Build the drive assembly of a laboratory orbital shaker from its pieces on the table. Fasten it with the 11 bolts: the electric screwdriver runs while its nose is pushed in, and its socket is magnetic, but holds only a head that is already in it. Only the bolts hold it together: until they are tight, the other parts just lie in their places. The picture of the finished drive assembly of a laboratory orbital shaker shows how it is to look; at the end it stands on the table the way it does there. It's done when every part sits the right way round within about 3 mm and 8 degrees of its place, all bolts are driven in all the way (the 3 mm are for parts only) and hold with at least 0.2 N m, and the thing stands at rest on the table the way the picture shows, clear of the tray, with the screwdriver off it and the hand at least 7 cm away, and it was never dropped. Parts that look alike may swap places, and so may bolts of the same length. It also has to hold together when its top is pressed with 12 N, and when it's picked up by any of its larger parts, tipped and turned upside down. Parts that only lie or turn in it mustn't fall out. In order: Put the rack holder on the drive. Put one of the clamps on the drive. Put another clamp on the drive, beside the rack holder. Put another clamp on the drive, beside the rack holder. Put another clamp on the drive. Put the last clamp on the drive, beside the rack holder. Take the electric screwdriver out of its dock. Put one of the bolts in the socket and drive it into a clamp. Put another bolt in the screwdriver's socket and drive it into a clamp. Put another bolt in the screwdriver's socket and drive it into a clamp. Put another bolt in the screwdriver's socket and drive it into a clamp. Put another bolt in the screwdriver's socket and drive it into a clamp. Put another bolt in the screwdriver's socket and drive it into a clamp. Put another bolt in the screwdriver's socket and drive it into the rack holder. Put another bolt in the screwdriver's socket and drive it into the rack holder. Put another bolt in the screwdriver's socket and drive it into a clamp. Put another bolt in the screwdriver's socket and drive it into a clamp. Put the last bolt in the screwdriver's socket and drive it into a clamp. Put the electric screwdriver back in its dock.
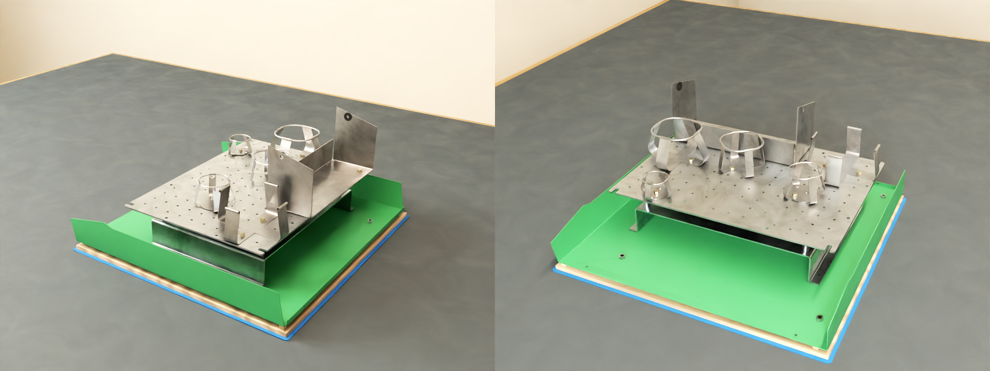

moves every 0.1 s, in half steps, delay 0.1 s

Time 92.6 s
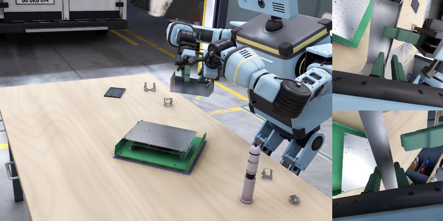C523 R528624617501570429522431431030e518592732 L542617617479571567500431573018e603600525

hold
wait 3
L498500502
L497502506
L496508515
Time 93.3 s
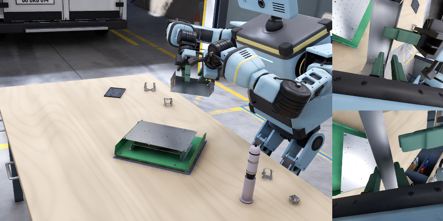C523 R528624617501570429522431431030e518592732 L541617617479571567499431573018e603600526

L495514523498498498500
L493520525
L491522523
L494520519
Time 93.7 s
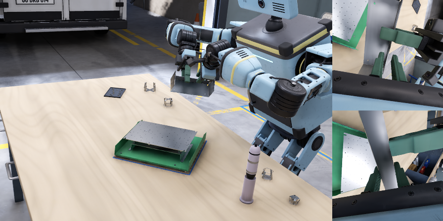C523 R528624617501570429522431431030e518592732 L540620622479572566498432573018e599601528

L498512512
L501506506
hold
hold
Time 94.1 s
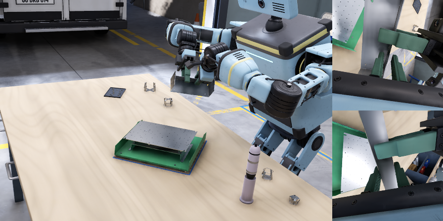C523 R528624617501570429522431431030e518592732 L540622624479572566498432573018e598602529

L500500500500500500482
hold
hold
hold
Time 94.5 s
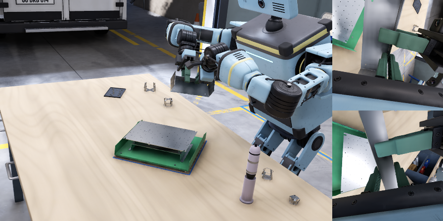C523 R528624617501570429522431431030e518592732 L540622624479572566498432573001e598602529

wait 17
R500500500500500500515
hold
hold
hold
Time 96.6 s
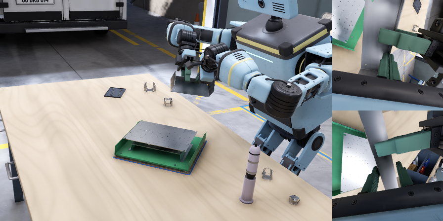C523 R528624617501570429522430432045e518592732 L540622624479572566498432573000e598602529

R500498502
R501490508
R501478522
R499470540504504497500
